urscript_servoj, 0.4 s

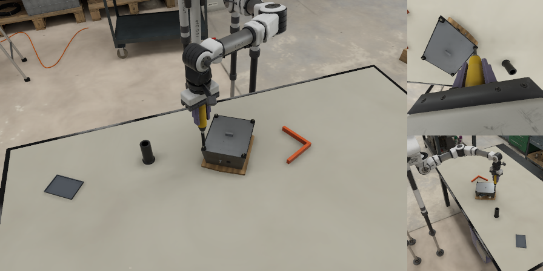R joints -3 101 90 68 80 95 95, 777 -328 239, 1 1 -100, 34 -94 -1, 30. Torso joints 639. Base. Camera 1526 -526 954, -67 18 -72, 30 95 -4
servoj([-0.0466, 1.7680, 1.5751, 1.1813, 1.3992, 1.6532, 1.6495])
rq_move(185)
set_torso([0.639])
set_base([0.000, 0.000, 0.0000])

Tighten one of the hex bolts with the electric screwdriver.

servoj([-0.0497, 1.7638, 1.5775, 1.1877, 1.4023, 1.6480, 1.6473])
rq_move(208)
